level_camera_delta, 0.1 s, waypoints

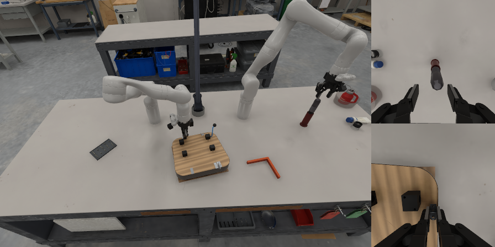R -47 833 733, -2 100 0, -21 0 98, 11. L 788 668 871, 0 100 1, -100 0 -2, 56. Camera 929, -3 71 71, 100 5 0

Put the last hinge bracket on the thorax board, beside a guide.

R500503500500500500495 L499500500499501501500
